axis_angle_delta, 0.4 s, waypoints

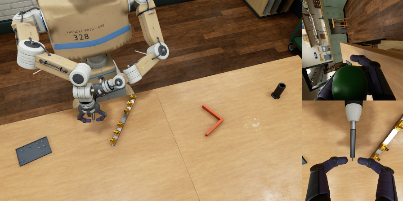R 469 -140 96, 0 1 -100, 27 96 1, 22, tips 0 -19 130, 0 19 131. L 290 -164 69, -22 -88 -42, 11 41 -91, 0, tips 0 2 140, 0 19 71. Base. Camera 1150 -151 1131, -54 24 -81, 40 92 1

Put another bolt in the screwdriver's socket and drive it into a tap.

right position: -0.1 0.4 -0.2; rotation: 0.80 0.05 -0.60 20.4; gripper: 3.8; thumb: 0.0 -1.4 0.2; index: 0.0 1.3 0.1
left position: -1.4 3.1 4.6; rotation: -0.08 0.81 0.58 17.5; thumb: 0.0 -0.6 -0.2; index: -0.1 -2.9 -5.2
base: 0.0 0.0 0.0
